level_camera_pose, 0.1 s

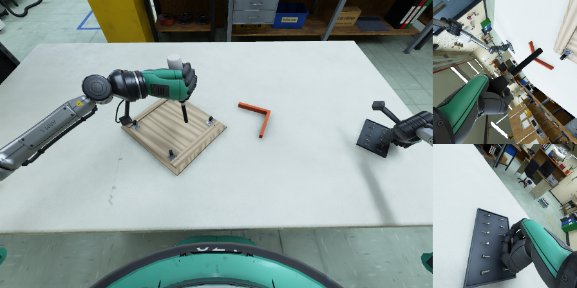R 607 564 366, 3 100 2, 88 -4 47, 0, tips 18 41 105, 19 54 106, 7 45 63, -10 42 57, -22 42 51. L -66 309 422, 41 13 90, -89 -15 43, 0, tips 35 -63 103, 20 -37 69, 5 -36 69, -9 -32 66, -21 -30 64. Base. Head 0 52. Camera 561, 0 84 54, 100 0 0
R652641341503600502588496547000t500500500i500500500m500500500r500500500l500500500 L484577356541513590411485543000t500500500i500500500m500500500r500500500l500500500 B500500500 E500500

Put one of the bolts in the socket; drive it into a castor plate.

R652642341503600502588496547000t500504499i500498500r500501499 L484577356541514590411485543000t500497499i501491487m500493488r500491485l499491484
